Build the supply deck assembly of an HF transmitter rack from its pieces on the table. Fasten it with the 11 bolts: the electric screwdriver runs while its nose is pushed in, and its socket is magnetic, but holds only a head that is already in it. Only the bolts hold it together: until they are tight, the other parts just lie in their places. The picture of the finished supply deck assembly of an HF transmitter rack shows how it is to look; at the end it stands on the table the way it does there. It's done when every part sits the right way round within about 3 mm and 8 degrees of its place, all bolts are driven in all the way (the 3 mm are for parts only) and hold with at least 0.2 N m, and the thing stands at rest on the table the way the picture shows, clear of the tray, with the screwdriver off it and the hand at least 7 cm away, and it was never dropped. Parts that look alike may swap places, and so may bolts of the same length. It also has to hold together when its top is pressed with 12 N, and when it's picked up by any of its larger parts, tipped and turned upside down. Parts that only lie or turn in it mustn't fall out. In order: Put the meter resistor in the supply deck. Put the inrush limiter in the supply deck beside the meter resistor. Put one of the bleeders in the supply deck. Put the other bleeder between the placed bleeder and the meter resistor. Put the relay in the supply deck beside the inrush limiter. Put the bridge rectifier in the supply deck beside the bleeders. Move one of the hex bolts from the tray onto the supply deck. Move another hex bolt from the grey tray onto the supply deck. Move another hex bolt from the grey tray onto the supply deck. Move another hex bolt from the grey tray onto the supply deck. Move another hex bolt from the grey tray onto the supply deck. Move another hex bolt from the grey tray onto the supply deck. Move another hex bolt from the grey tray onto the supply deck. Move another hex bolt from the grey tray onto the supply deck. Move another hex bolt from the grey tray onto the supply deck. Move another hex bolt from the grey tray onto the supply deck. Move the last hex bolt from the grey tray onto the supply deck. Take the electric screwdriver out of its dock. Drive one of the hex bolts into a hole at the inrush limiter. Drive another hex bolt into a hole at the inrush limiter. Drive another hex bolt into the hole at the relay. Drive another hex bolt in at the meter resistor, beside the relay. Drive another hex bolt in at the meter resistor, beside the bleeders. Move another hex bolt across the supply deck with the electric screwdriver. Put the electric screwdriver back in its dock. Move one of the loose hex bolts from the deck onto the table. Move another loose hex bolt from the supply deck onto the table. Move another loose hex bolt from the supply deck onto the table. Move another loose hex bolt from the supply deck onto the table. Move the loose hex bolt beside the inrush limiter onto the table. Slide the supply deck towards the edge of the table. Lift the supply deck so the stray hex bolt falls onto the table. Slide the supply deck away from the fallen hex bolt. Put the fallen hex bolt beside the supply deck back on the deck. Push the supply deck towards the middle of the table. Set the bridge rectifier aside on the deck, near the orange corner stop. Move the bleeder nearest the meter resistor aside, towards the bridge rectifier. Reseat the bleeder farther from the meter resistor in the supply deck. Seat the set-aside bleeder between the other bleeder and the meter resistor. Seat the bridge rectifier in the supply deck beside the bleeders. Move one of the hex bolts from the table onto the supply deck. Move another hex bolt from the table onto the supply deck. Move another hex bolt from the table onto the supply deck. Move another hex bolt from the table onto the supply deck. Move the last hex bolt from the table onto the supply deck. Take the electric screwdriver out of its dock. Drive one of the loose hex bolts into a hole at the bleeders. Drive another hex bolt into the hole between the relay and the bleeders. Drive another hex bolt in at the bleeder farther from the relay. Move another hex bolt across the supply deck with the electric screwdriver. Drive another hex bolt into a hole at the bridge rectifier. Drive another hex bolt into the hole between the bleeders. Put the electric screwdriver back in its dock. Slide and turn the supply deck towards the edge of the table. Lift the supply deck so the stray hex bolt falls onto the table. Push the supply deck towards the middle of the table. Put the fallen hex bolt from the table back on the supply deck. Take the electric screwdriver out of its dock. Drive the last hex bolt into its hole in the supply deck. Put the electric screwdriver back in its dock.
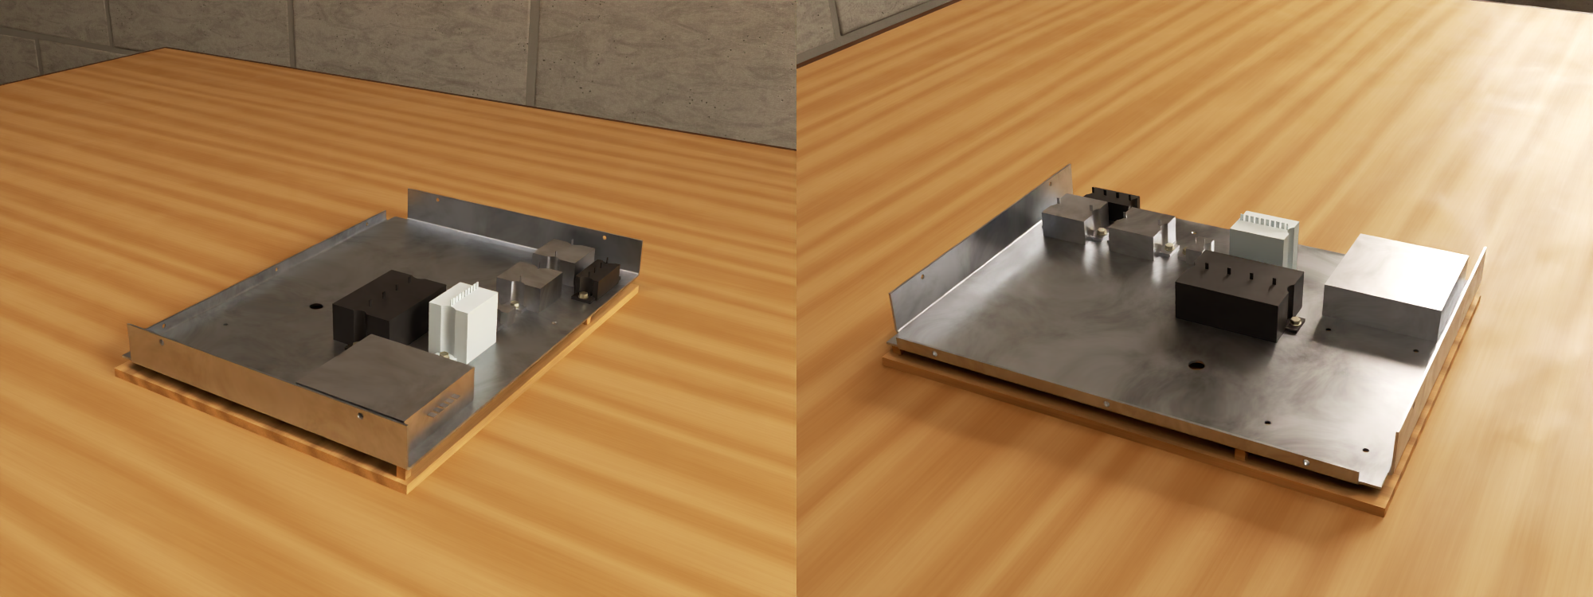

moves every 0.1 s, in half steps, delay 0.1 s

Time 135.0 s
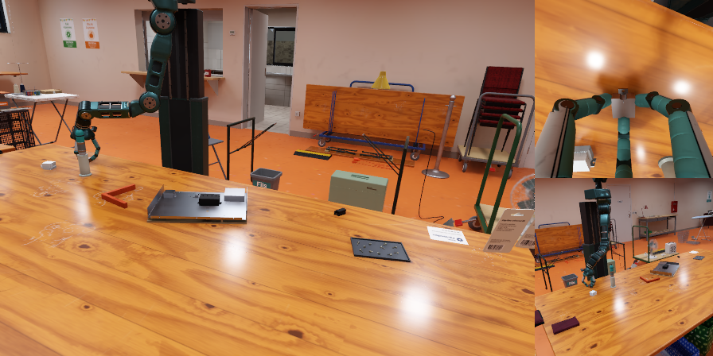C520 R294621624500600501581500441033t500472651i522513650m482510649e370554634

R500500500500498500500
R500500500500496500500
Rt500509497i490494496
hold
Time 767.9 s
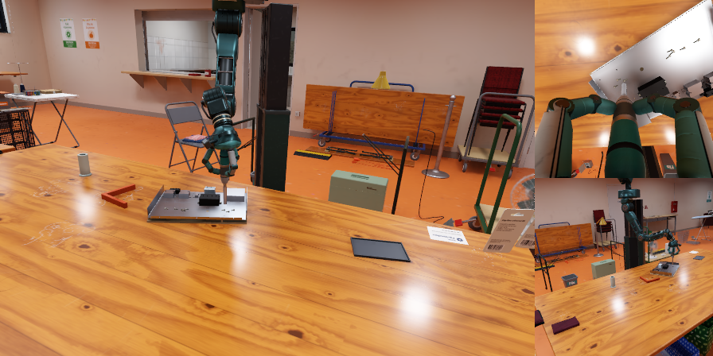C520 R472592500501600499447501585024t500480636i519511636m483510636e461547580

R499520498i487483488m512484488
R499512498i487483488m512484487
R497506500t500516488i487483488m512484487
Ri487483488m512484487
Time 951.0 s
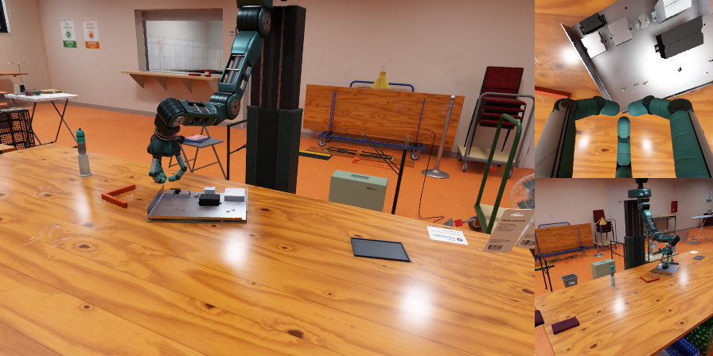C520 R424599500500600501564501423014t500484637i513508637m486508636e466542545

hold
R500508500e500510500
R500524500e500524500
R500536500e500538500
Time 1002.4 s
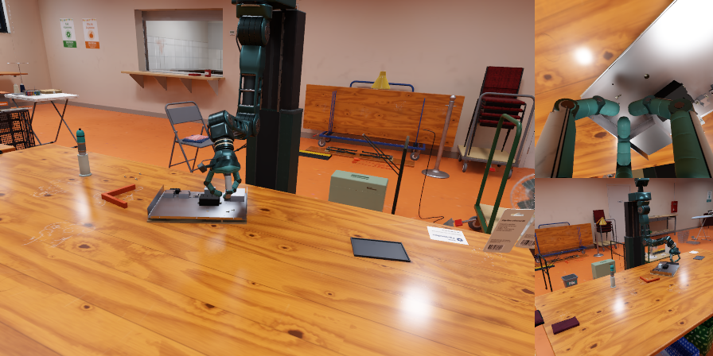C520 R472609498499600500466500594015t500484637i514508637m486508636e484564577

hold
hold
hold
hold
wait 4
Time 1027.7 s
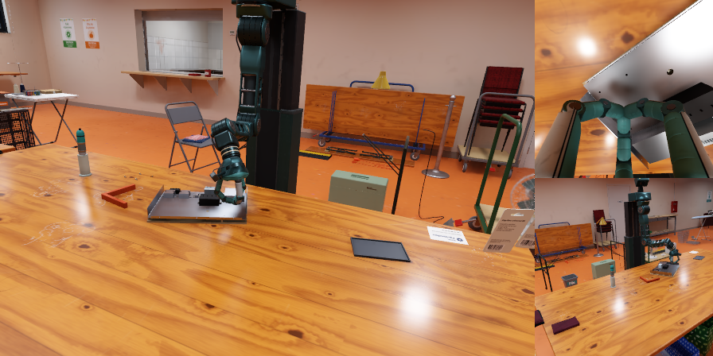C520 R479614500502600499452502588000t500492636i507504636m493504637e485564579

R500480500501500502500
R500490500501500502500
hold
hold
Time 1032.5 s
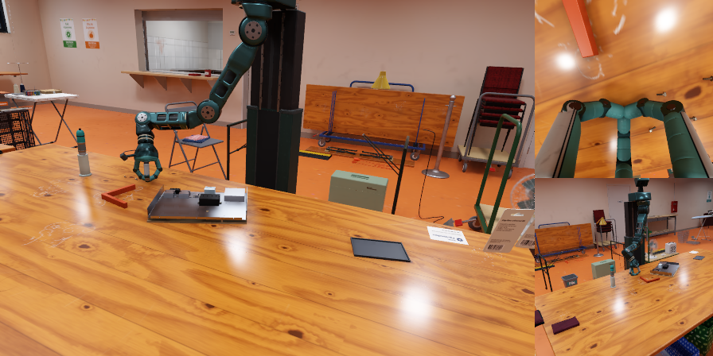C520 R386625567499600500472500596000t500492636i507504636m493504637e446554586

R502510499
R500508500
R498504501t500502499i497498498m504498497
Rt500501499i499499499m501499499
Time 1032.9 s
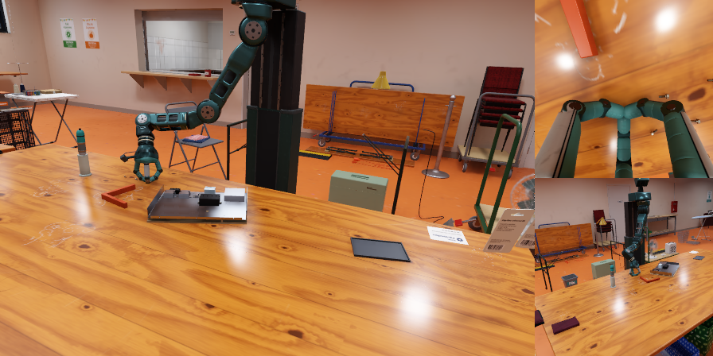C520 R386626567499600500472500596000t500492636i507504636m493504637e445554586

Rt500499500i501500500m499500500
Ri501501500m499501500
R500502500t500498500i502501500m498501500
Rt500497500i502501500m497502500
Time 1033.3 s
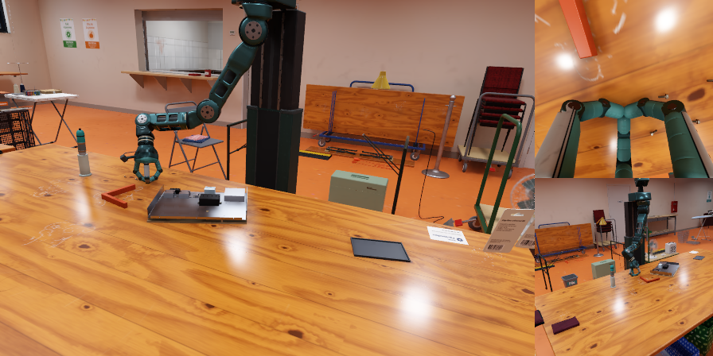C520 R386627567499600500472500596001t500491636i508504636m493504636e445554586

Rt500493500i505503500m494504500
Rt500492501i505503501m493504501
Rt500493501m493504501
hold
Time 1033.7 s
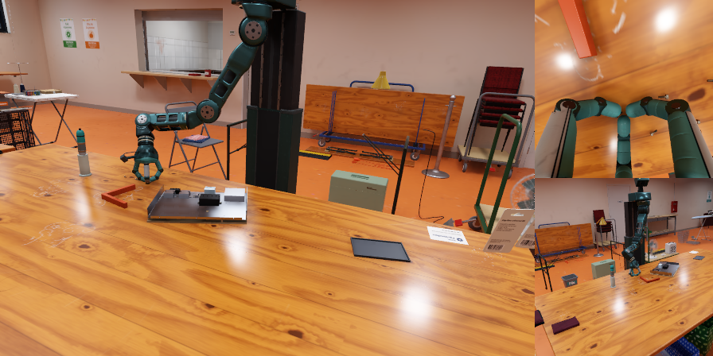C520 R386627567499600500472500596012t500485636i512507636m488507636e445554586

hold
Ri502501501
Rt500501500i499499499m501499499
Rt500504498i496498497m505497497
Rt500506497i494497496m507496496
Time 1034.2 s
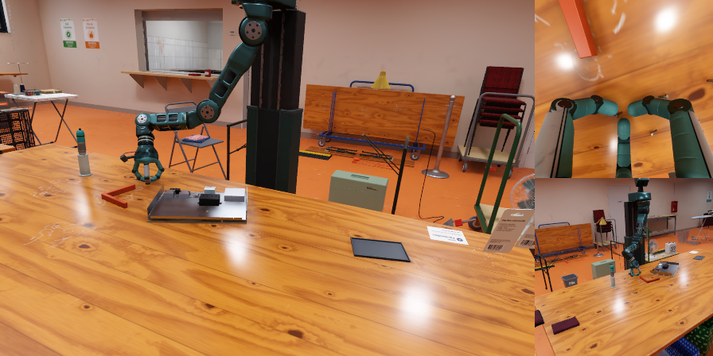C520 R386627567499600500472500596017t500482636i513507636m485509636e445554586

hold
Rt500499502i504502503m498501503
Rt500497503
Ri505503503
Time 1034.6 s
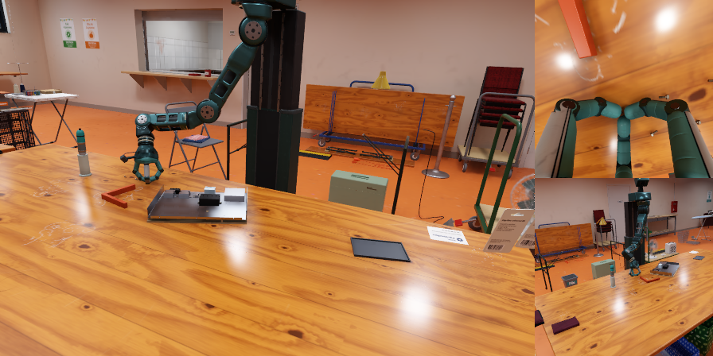C520 R386627567499600500472500596009t500486635i510506635m489507635e445554586

hold
hold
Rt500499501
Ri501501501m498501501
hold
Rt500498501
hold
hold
hold
Ri501501501
hold
hold
hold
Rt500500501
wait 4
Ri501501500m500500501
hold
hold
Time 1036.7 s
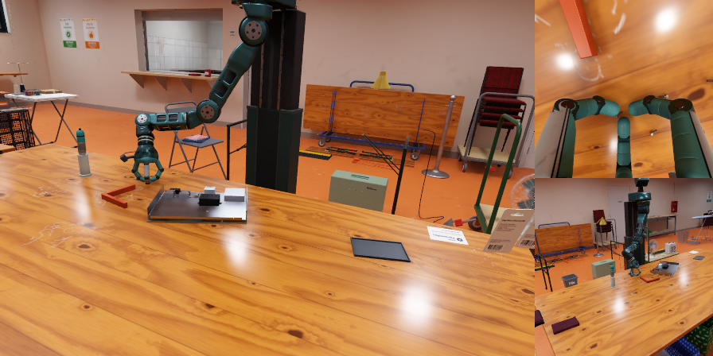C520 R386626567499600500472500596016t500484637i515508637m486508637e445554586

Ri499500500
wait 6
R500500500
R500494500
R500482500
R498466501t500500499m500500499
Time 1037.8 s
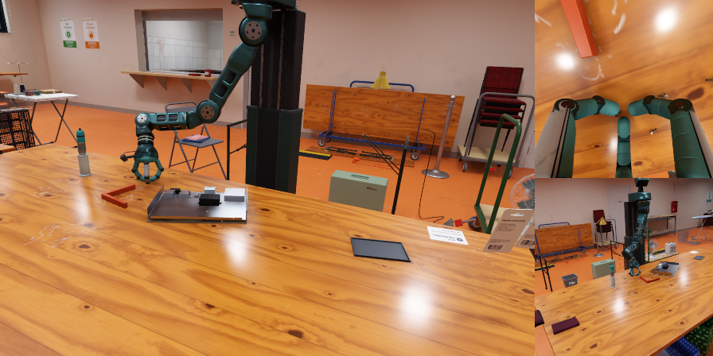C520 R386626567499600500472500596016t500484637i514508637m486508637e445554586

R499450498
R500440497
R500440497
R497446500
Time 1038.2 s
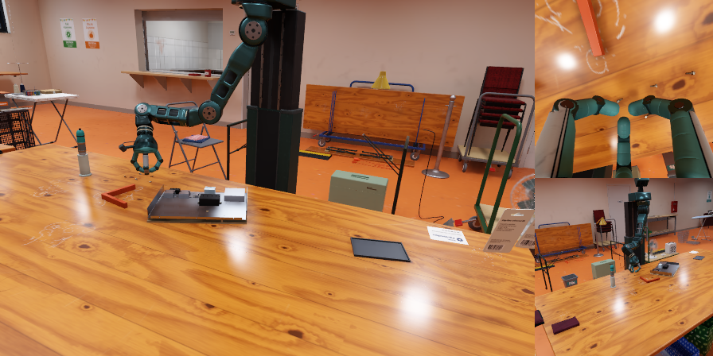C520 R386615567499600500472500596016t500484636i514508637m486508636e447555586

R497458500
R498472501
R500486500
R500494500
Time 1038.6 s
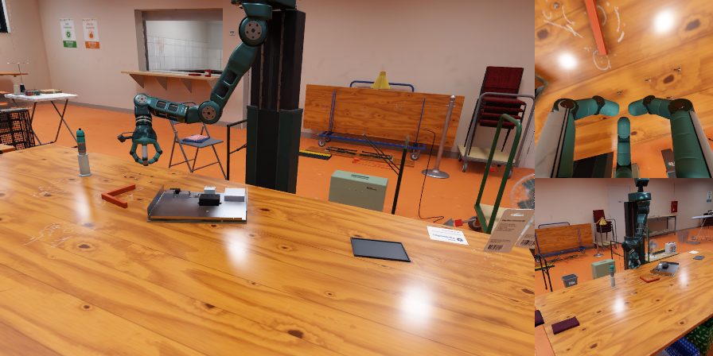C520 R386607567499600500472500596016t500484636i514508637m486508636e447554586

hold
hold
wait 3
Rt500495505i505503505m496503505
Rt500481513i520512515m480512515
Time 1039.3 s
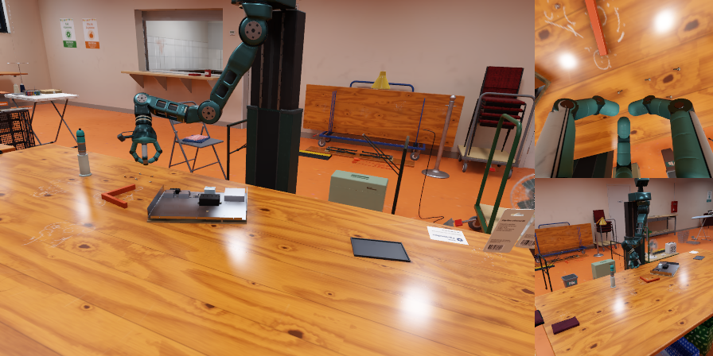C520 R385607567499600500472500596016t500484636i514508637m486508637e446554586

Rt500455517i537521517m463521517
Rt500446512i545526511m455526511
Rt500458502i540523501m461523501
Rt500478498i524514497
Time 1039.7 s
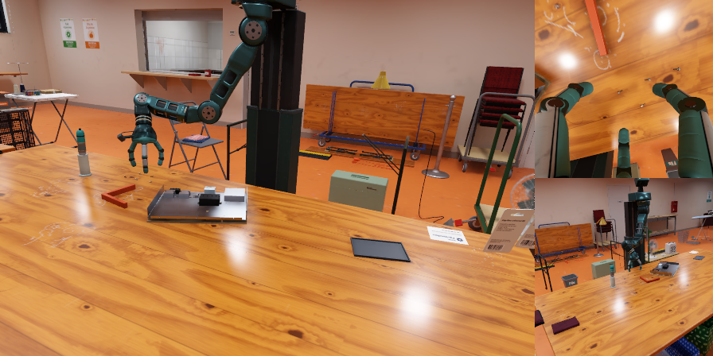C520 R385607567499600500472500596115t500432656i556532656m444532656e446554586

Rt500489497
Rt500495499m496502499
hold
hold
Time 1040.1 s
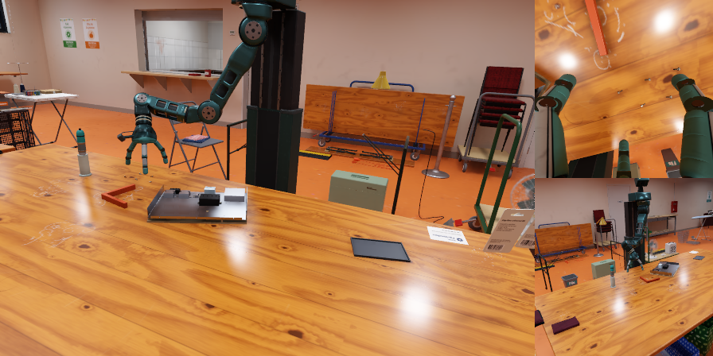C520 R385607567499600500472500596148t500416653i573542653m427542652e446554586

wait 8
R503500495
R508498488
R517498473500502500500
R528500459500504500500
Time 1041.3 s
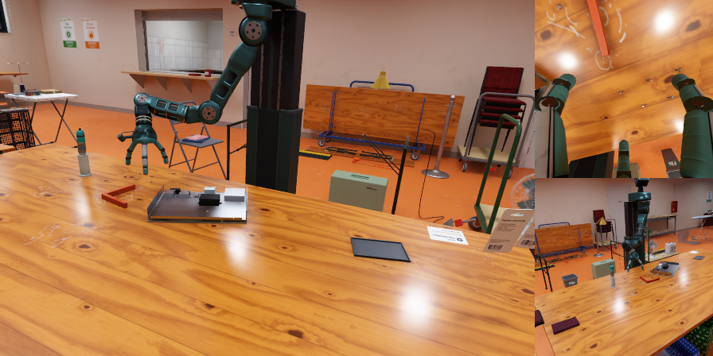C520 R386607566499600500472500596148t500416653i573542653m427542652e447555585

R542502441500504500500
R552502425500504500500
R556502414499506498500
R556504411499506498500
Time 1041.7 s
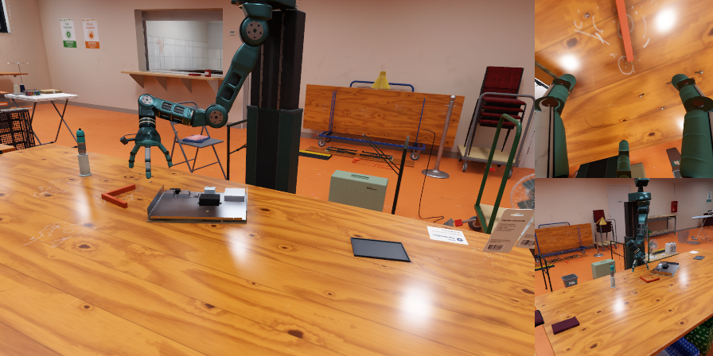C520 R394607554499600500475500597148t500416653i573542653m427542652e454558581

R555504413500506500500
R554502411500506500500
R554500411497506500500
R554500411497506500500
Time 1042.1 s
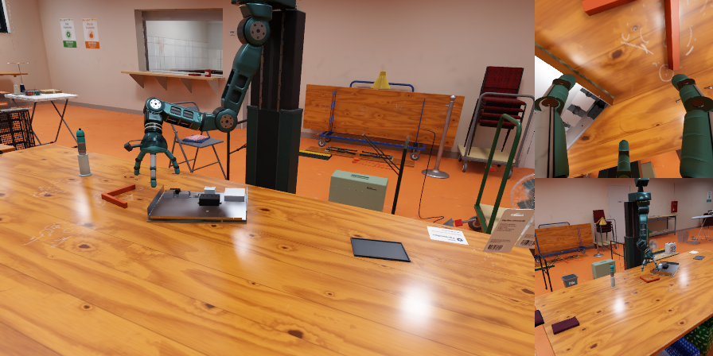C520 R405607535500600501480499598148t500416653i573542653m427542652e462560577

R553500414498506501500
R555500416498506501500
R553500417499506498500
R550500417499506498500
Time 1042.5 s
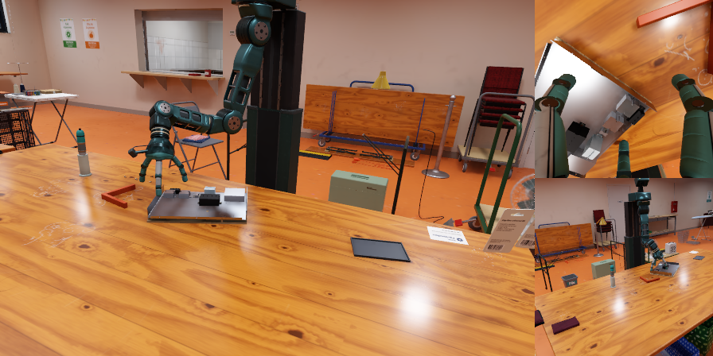C520 R417607517499600500484500599148t500416653i573542653m427542652e467561572

R549500412497506500500
R552500410498506501500
R554498408500506500500
R555496407499506498500
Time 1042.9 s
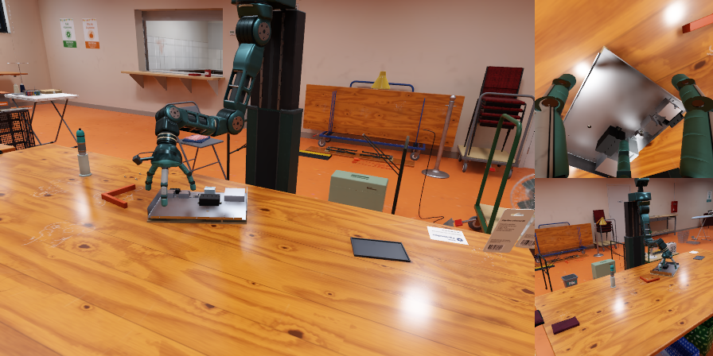C520 R427607498499600500489500599148t500416653i573542653m427542652e468560565

R558496410
R557496416497504500500
R551496427498506501500
R543496436
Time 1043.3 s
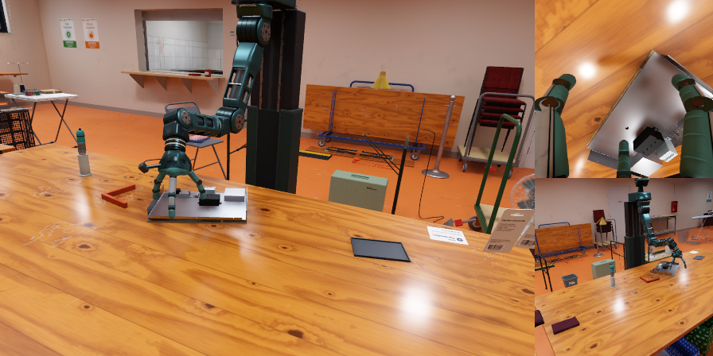C520 R439607479500600500492500600148t500416653i573542653m427542652e469556554

R532496450
R520498468499502498500
R510500484
hold
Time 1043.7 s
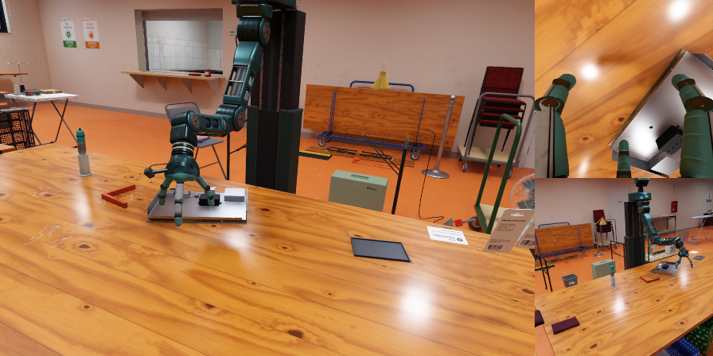C520 R446606469500600500495500600148t500416653i573542653m427542652e471553547

hold
R500500500
hold
hold
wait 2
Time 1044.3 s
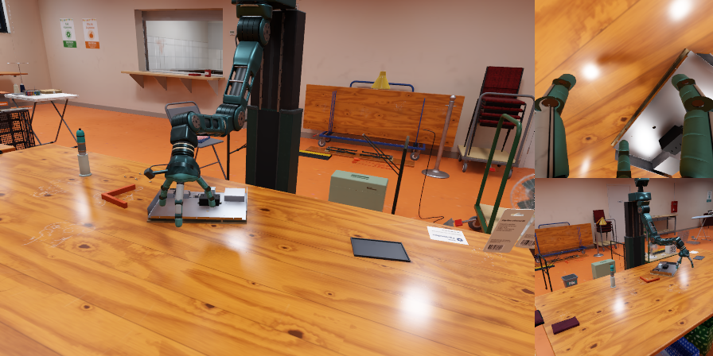C520 R447606468500600500495500600148t500416653i573542653m427542652e471553546

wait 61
R500504500
R497510500
R498518501
R500526500
R500536500
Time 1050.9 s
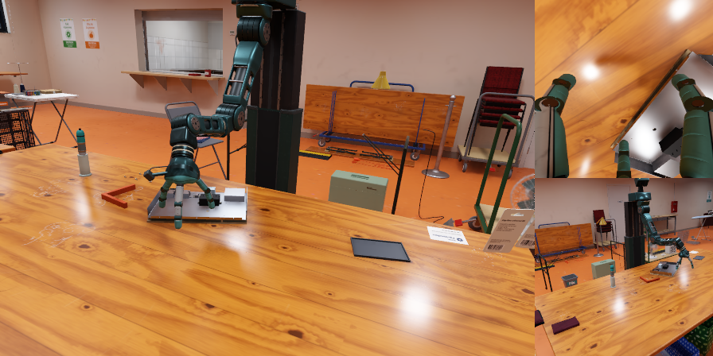C520 R446608468500600500495500600148t500416653i573542653m427542652e471553546

R497540500
R497540500
R498536501
R501528502498502501500
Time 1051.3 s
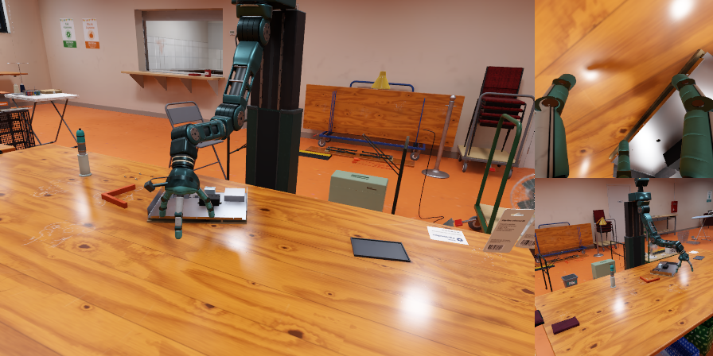C520 R446616468500600500495500600148t500416653i573542653m427542652e470552546

R501518502
R500512500
hold
R499502498
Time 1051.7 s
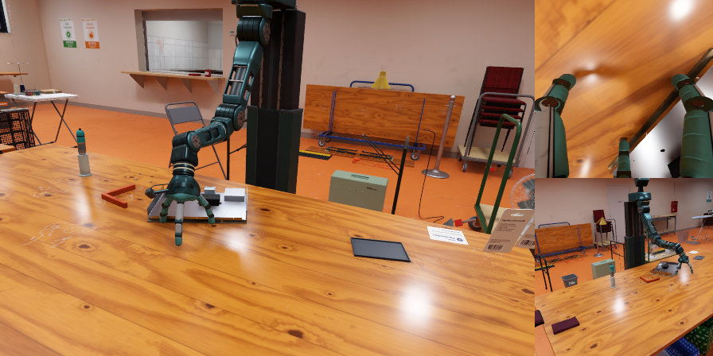C520 R446621468500600500496500600148t500416653i573542653m427542652e470552546

hold
hold
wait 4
R501502502
hold
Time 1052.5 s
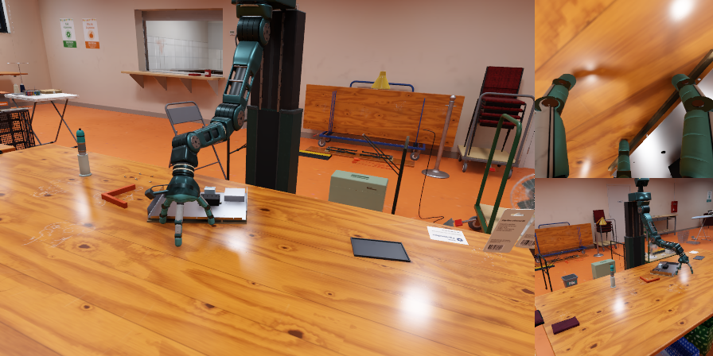C520 R446621468500600499496501600148t500416653i573542653m427542652e470552546

R503500503
R502500506
R502500509
R499500508
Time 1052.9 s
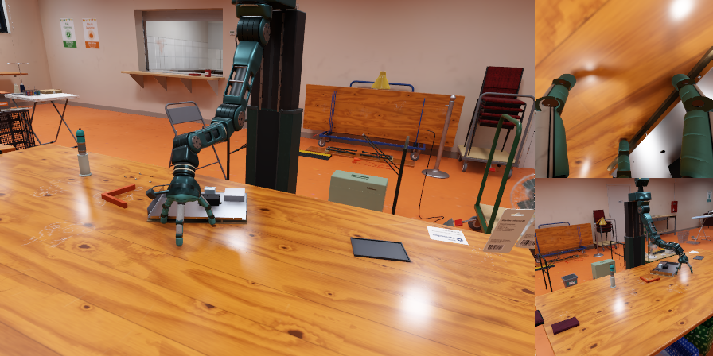C520 R447621469500600499496501600148t500416653i573542653m427542652e471553547

R498500510
R499500511
R497500513500502500500
R496500517
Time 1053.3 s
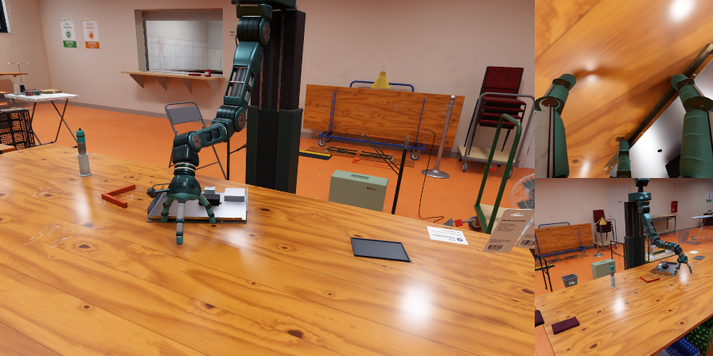C520 R446621470499600499496501600148t500416653i572541653m427542652e471554549

R496500524503504500500
R496500529503506500500i504502499
R496500532503506500500
R496502532503506500500
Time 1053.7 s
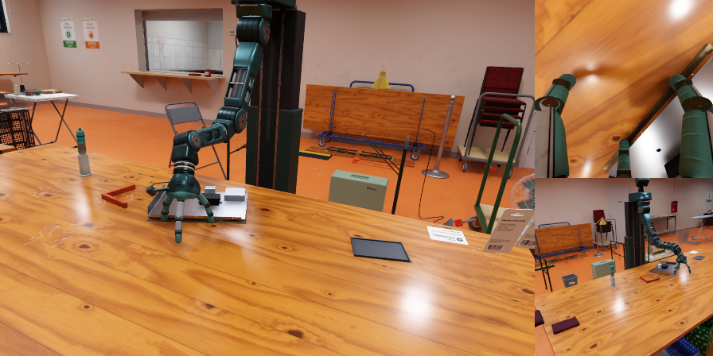C520 R445621472499600498498502600148t500416653i570541654m429541653e472555551

R494502531503506500500i503502498
R494502531503506500500
R494500531m496502499
R496500532503504500500
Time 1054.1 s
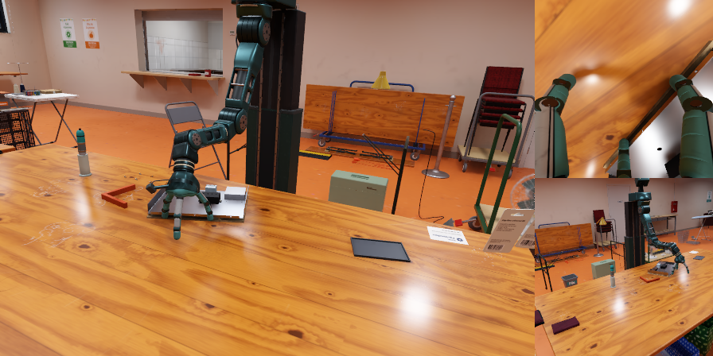C520 R444621476500600499501501600148t500416653i571541653m430541654e472557554

R494500531503506500500
R494502531
R494502531502504499500m496502498
R496502532
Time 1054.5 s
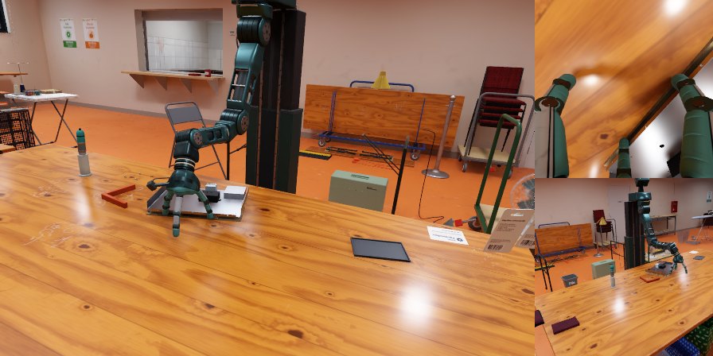C520 R443621480498600499505501600148t500416653i572542653m430541654e473558557

R497504534502502496500
R495504535502502496500i501500500
R494504534503502497500
R494504534502502499500
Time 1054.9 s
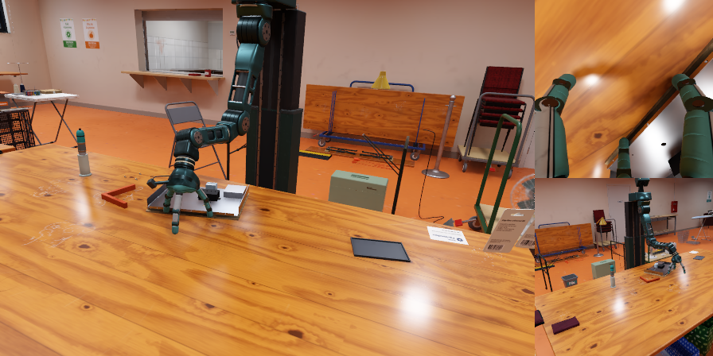C520 R442621484499600499509501600148t500416653i573542653m431540654e474560561

R496504532502502499500
R496504532
R496504532502502496500
R493504532
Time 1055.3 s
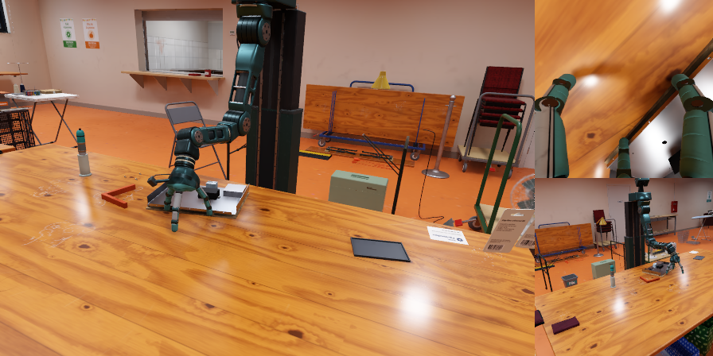C520 R441621487498600500510500599148t500416653i573542653m431540654e475560563

R494504534497504497500
R495504535
R498504535499502498500
R497504537499502498500
